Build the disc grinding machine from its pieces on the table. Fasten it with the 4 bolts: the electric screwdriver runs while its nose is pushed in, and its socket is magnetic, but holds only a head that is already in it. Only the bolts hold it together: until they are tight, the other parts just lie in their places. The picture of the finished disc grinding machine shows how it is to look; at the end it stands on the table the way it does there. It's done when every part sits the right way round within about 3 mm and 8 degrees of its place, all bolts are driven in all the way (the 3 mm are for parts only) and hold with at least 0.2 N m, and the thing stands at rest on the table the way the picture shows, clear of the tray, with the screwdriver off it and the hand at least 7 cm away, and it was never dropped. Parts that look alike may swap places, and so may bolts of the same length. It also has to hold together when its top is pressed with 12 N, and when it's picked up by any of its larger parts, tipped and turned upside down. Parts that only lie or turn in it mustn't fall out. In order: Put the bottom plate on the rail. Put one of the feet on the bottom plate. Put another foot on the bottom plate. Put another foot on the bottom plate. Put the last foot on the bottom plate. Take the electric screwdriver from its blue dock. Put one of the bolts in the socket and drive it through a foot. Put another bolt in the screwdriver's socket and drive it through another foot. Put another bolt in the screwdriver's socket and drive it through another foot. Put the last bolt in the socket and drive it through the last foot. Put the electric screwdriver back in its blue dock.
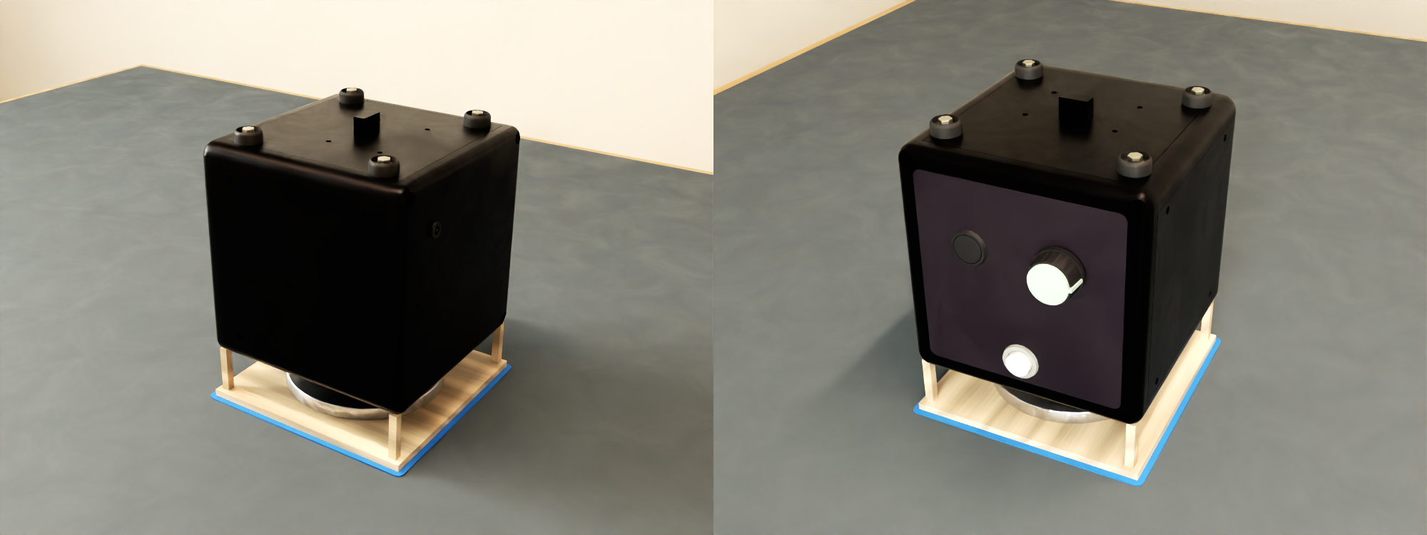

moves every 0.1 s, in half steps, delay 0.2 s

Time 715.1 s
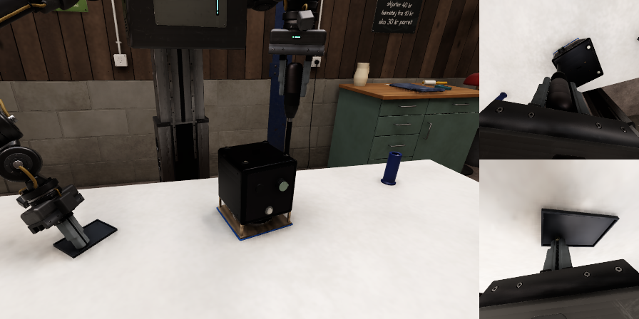C524 R413609376543590494513501599003e342504403 L530527406500600498405500530036e573435443

hold
hold
hold
L502510500
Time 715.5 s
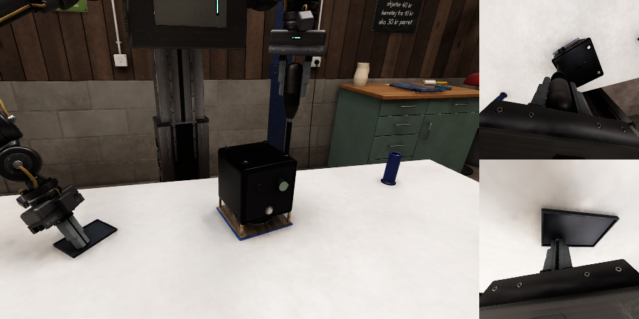C524 R413609376543590494513501599003e342504403 L530527406500600498405500530036e573435443

hold
hold
hold
hold
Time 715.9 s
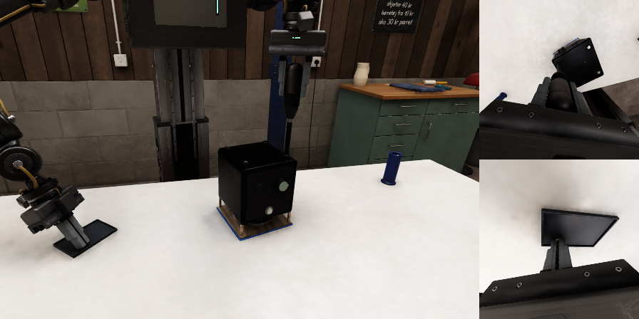C524 R413609376543590494513501599003e342504403 L530527406499600498405500530036e573435443

hold
hold
L500510500
hold
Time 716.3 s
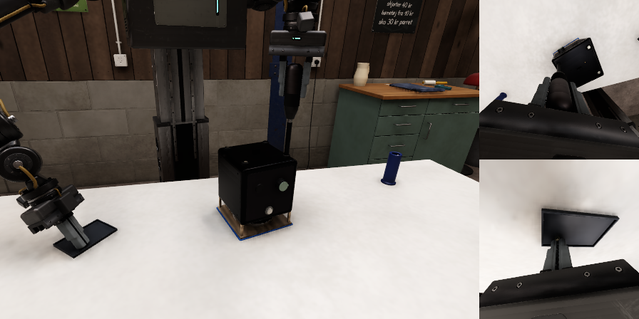C524 R413609376543590494513501599003e342504403 L530527406499600498405500531036e573436443

hold
hold
hold
hold
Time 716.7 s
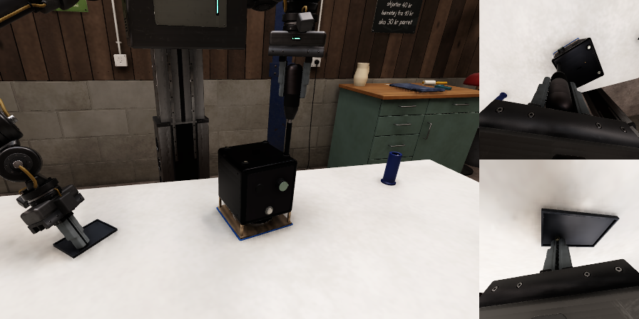C524 R413609376543590494513501599003e342504403 L530528406500600498405500530036e573436443

L502510500
hold
hold
hold
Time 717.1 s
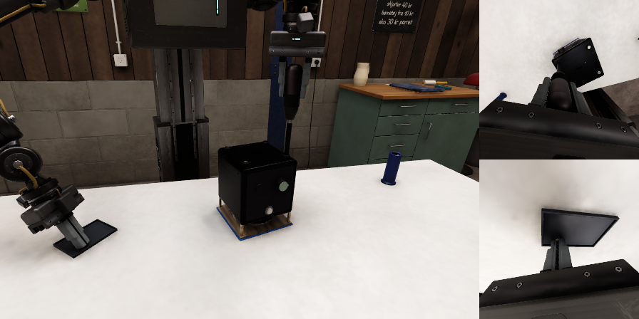C524 R413609376543590494513501599003e342504403 L530528406499600498405500531036e573436443

hold
hold
hold
hold
